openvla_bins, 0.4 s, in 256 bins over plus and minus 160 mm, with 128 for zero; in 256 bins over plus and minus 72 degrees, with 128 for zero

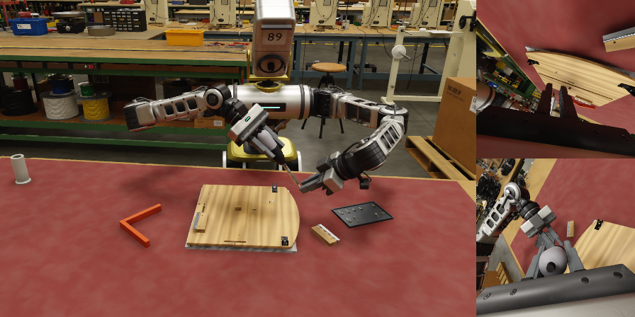R 98 -24 1025, 73 68 -5, -64 67 -37, 33. L 187 77 1072, -63 40 66, -35 61 -71, 14. Base. Camera 628, 0 -91 -42

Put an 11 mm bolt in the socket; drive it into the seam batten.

125 127 133 128 126 131 54 144 126 118 128 128 128 33 128 128 128
